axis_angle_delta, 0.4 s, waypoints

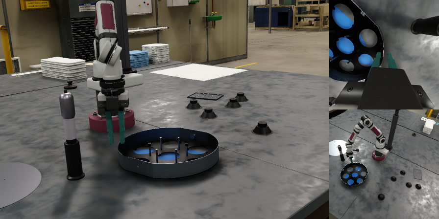R 304 -182 68, 0 0 -100, -64 -77 1, 20. Camera 1169 -741 435, -73 63 -27, 66 75 -5

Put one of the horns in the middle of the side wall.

position: 3.9 12.6 1.4; rotation: 0.01 -0.02 1.00 16.3
